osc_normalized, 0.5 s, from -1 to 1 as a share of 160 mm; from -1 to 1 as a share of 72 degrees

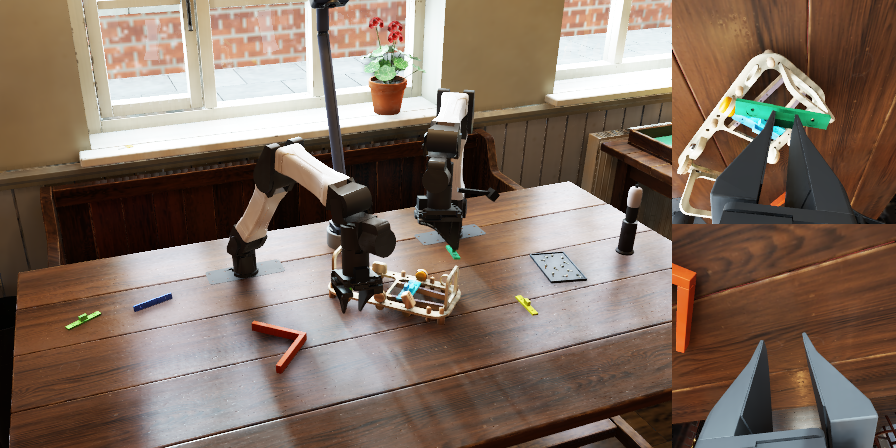R 458 -157 97, 21 -4 -98, 8 100 -3, 34. L 374 135 155, 15 -8 -98, 95 -27 17, 17. Camera 1708 -642 952, -84 30 -44, 34 94 -1

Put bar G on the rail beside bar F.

[0.121, -0.805, -0.071, -0.018, -0.007, -0.388, 0.09, -0.047, -0.434, -0.272, 0.082, 0.074, -0.357, 0.59]
